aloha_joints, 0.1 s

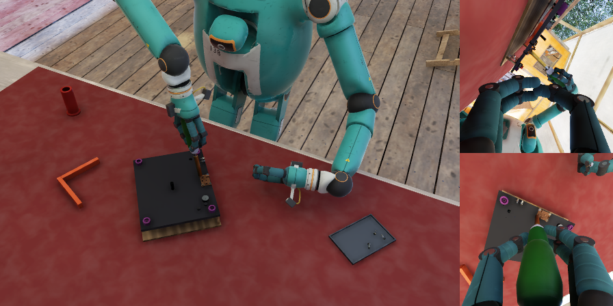R joints 121 28 -113 86 118 -46 2, 481 55 171, 9 18 -98, 38 90 20, 19, tips 0 -18 145, 12 19 146, -12 16 146. L joints 15 36 -3 78 -52 75 -61, 434 217 94, 25 -97 0, 57 15 81, 0, tips 0 4 128, 12 -3 129, -12 -4 130. Torso joints 475. Base. Camera 1147 494 918, -64 -31 -70, -44 90 1
[0.266, 0.630, -0.050, 1.370, -0.909, 1.315, -1.057, 0.00, 0.000, 0.004, 0.128, 0.012, -0.003, 0.129, -0.012, -0.004, 0.130, 2.115, 0.492, -1.969, 1.508, 2.066, -0.809, 0.028, 0.15, 0.000, -0.018, 0.145, 0.012, 0.019, 0.146, -0.012, 0.016, 0.146, 0.475, 0.000, 0.000, 0.000]

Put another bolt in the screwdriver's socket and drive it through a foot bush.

[0.266, 0.630, -0.050, 1.370, -0.909, 1.315, -1.057, 0.00, 0.000, -0.001, 0.124, 0.012, 0.000, 0.126, -0.012, 0.000, 0.127, 2.114, 0.476, -1.963, 1.485, 2.075, -0.832, 0.022, 0.03, 0.000, 0.004, 0.135, 0.012, -0.001, 0.137, -0.012, 0.001, 0.140, 0.475, 0.000, 0.000, 0.000]
